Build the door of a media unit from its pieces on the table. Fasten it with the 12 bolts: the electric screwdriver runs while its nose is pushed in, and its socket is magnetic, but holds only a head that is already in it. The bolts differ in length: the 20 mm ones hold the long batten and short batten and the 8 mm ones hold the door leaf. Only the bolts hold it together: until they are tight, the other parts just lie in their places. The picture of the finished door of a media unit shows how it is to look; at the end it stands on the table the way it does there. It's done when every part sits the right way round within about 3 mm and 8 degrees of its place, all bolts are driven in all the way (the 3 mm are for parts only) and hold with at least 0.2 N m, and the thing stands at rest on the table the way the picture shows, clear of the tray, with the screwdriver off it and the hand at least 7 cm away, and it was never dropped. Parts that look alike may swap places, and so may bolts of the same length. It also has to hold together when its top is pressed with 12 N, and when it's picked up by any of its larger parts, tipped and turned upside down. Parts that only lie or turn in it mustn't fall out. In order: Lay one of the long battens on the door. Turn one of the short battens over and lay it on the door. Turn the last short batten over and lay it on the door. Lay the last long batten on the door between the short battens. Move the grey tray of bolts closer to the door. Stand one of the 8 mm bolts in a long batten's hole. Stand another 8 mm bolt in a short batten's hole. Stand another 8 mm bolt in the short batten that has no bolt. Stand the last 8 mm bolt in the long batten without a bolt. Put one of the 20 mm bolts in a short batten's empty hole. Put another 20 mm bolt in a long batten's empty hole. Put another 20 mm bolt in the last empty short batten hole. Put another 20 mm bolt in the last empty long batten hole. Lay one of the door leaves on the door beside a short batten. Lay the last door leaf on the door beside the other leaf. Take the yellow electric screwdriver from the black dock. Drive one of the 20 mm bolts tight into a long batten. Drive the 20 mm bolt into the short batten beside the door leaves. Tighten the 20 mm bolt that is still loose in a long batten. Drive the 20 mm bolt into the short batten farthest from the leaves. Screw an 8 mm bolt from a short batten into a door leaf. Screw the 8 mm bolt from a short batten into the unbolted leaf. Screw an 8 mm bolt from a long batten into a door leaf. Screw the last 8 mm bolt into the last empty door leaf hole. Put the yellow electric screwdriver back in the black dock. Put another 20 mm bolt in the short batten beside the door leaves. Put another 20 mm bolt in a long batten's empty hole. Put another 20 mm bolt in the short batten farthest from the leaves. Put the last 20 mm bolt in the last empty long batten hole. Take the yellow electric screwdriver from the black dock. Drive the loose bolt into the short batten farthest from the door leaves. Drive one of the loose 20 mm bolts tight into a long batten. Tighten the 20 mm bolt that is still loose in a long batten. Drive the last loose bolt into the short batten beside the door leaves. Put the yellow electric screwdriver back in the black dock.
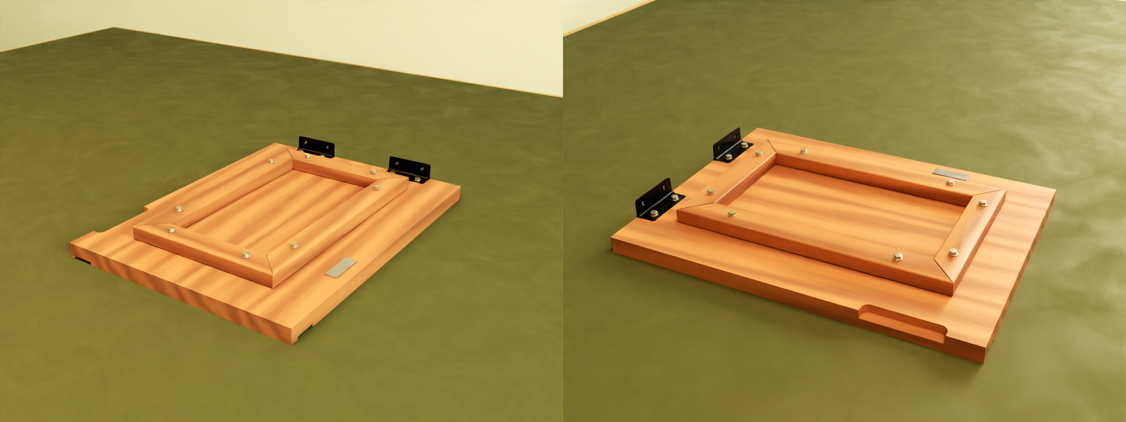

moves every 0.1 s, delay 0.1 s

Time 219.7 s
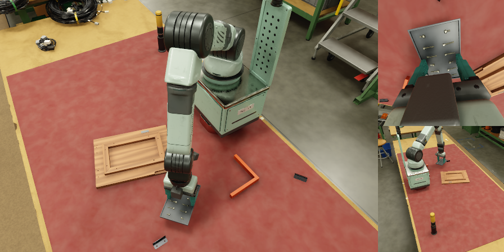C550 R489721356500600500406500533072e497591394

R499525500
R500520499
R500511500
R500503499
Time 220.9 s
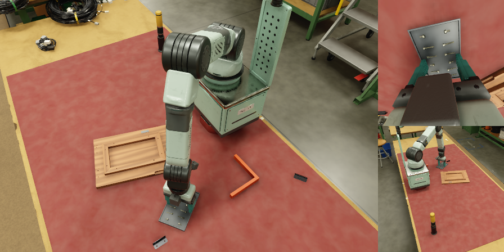C550 R488734356500600500407500537072e496601389

hold
hold
hold
hold
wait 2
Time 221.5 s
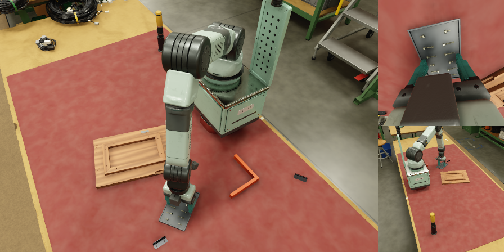C550 R488734356500600500407500537072e496601389

hold
hold
hold
hold
hold
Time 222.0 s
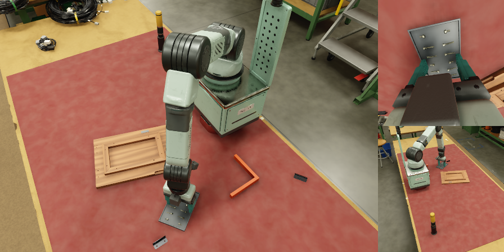C550 R488734356500600500407500537072e496601389

hold
hold
hold
hold
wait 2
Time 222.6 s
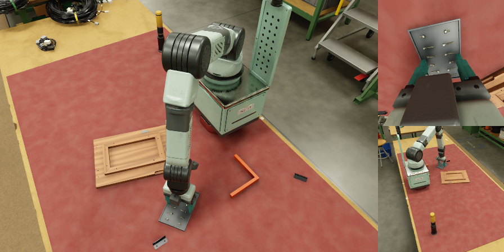C550 R488734356500600500407500537072e496601389

hold
hold
hold
hold
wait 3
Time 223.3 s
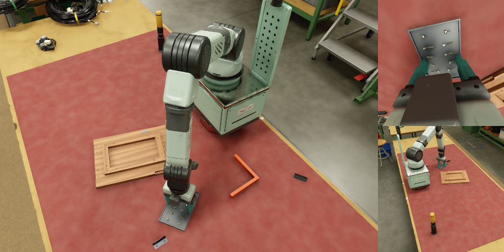C550 R488734356500600500407500537072e495601389

hold
hold
hold
hold
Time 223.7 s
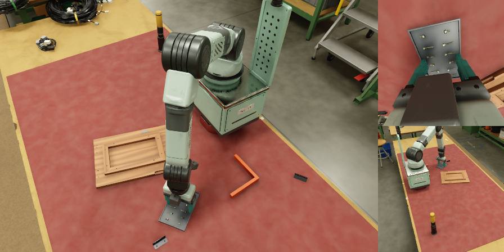C550 R488734356500600500407500537072e496601389

hold
hold
hold
hold
hold
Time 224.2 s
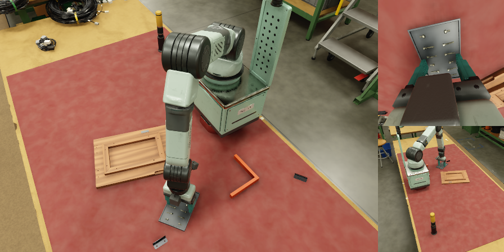C550 R488734356500600500407500537072e496601389

hold
hold
hold
hold
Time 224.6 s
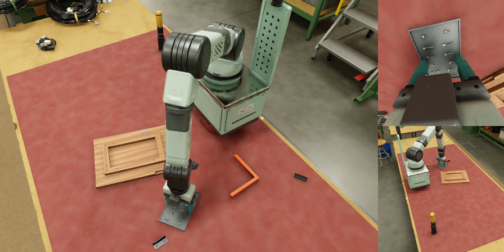C550 R488734356500600500407500537072e496601389

hold
hold
hold
hold
hold
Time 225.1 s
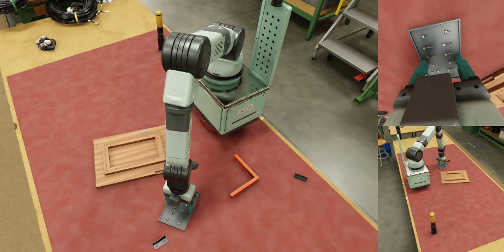C550 R488734356500600500407500537072e496601389

hold
hold
hold
hold
hold
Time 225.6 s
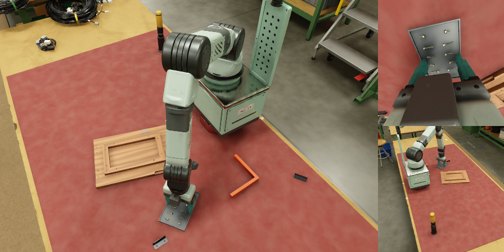C550 R488734356500600500407500537072e495601389

R500501500500500500493
hold
hold
hold
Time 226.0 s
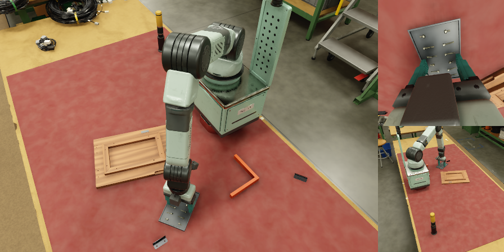C550 R488734356500600500407500537065e496601389

R501501500
R502497500501499500500
R503491500502497499492
R504489499507490498500
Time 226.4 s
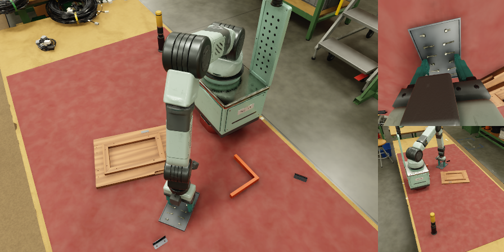C550 R489732356500600501406500535057e496600389

R505494501514482496493
R508499501519477496500
R508499502521474497493
R508498502521473499500
